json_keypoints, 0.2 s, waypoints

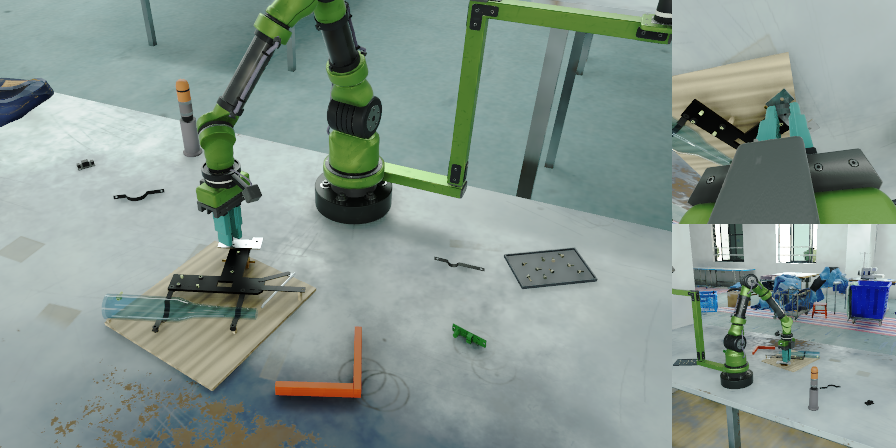R 277 -141 59, 2 2 -100, -98 18 -2, 17. Camera 1054 430 787, -73 -33 -60, -41 91 0
{"arm": {"points": [274.0, -143.2, 178.9, 294.9, -144.2, 59.3, 258.5, -137.5, 58.6]}}

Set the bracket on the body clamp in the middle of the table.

{"arm": {"points": [274.6, -143.3, 176.7, 292.9, -143.8, 57.1, 261.8, -138.1, 56.5]}}
